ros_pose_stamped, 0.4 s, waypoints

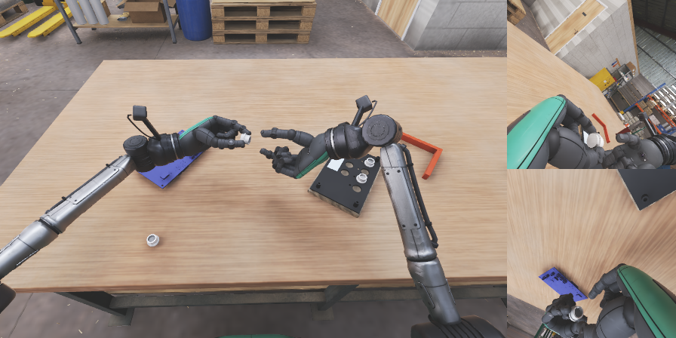R 513 -41 160, 35 94 1, 0 1 -100, 22, tips 15 21 125, 15 73 126, 6 44 75, -10 40 66, -22 40 60. L 533 13 161, -34 -94 0, -94 34 0, 11, tips 15 -28 125, 15 -64 126, 7 -44 65, -10 -42 58, -21 -41 52. Base. Head -1 42. Camera 143 -2 516, 64 -2 -77, -2 -100 0
right_pose: {position: {x: 0.5128, y: -0.0408, z: 0.1601}, orientation: {x: -0.692, y: 0.127, z: -0.128, w: 0.699}}
right_gripper: {position: 0.0224}
right_thumb: {thumb_x: 0.0147, thumb_y: 0.0208, thumb_z: 0.1246}
right_index: {index_x: 0.0150, index_y: 0.0727, index_z: 0.1256}
right_middle: {middle_x: 0.0062, middle_y: 0.0436, middle_z: 0.0746}
right_ring: {ring_x: -0.0100, ring_y: 0.0402, ring_z: 0.0657}
right_little: {little_x: -0.0215, little_y: 0.0395, little_z: 0.0597}
left_pose: {position: {x: 0.5326, y: 0.0129, z: 0.1609}, orientation: {x: 0.405, y: -0.579, z: 0.406, w: 0.579}}
left_gripper: {position: 0.0108}
left_thumb: {thumb_x: 0.0150, thumb_y: -0.0283, thumb_z: 0.1246}
left_index: {index_x: 0.0150, index_y: -0.0638, index_z: 0.1259}
left_middle: {middle_x: 0.0069, middle_y: -0.0445, middle_z: 0.0647}
left_ring: {ring_x: -0.0097, ring_y: -0.0418, ring_z: 0.0576}
left_little: {little_x: -0.0214, little_y: -0.0410, little_z: 0.0524}
base: {forward: 0.0000, left: 0.0000, turn_left: 0.000}
head: {pan: -0.024, tilt: 0.732}

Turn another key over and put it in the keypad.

right_pose: {position: {x: 0.5273, y: -0.0072, z: 0.1582}, orientation: {x: -0.690, y: 0.133, z: -0.133, w: 0.699}}
right_gripper: {position: 0.0223}
right_thumb: {thumb_x: 0.0148, thumb_y: 0.0212, thumb_z: 0.1244}
right_index: {index_x: 0.0149, index_y: 0.0724, index_z: 0.1255}
right_middle: {middle_x: 0.0061, middle_y: 0.0436, middle_z: 0.0746}
right_ring: {ring_x: -0.0100, ring_y: 0.0402, ring_z: 0.0656}
right_little: {little_x: -0.0214, little_y: 0.0395, little_z: 0.0598}
left_pose: {position: {x: 0.5327, y: 0.0129, z: 0.1609}, orientation: {x: 0.405, y: -0.579, z: 0.406, w: 0.579}}
left_gripper: {position: 0.0000}
left_thumb: {thumb_x: 0.0162, thumb_y: -0.0375, thumb_z: 0.1225}
left_index: {index_x: 0.0166, index_y: -0.0545, index_z: 0.1237}
left_middle: {middle_x: 0.0069, middle_y: -0.0445, middle_z: 0.0646}
left_ring: {ring_x: -0.0098, ring_y: -0.0420, ring_z: 0.0573}
left_little: {little_x: -0.0208, little_y: -0.0402, little_z: 0.0530}
